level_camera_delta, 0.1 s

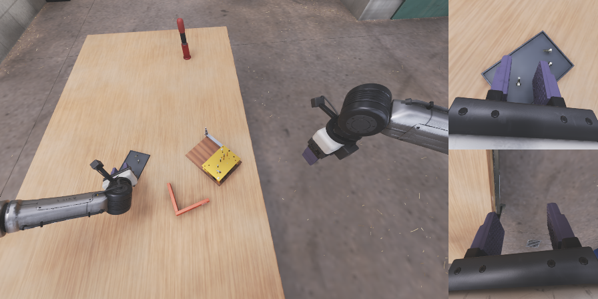R 261 428 217, 0 100 0, 90 0 43, 60. L -399 642 249, -42 53 74, 87 0 49, 32. Base. Head 2 62. Camera 704, 0 88 47, 100 0 0

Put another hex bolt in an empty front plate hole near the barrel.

R500500500500500500500 L500502500500500500500 B500500500 E499500
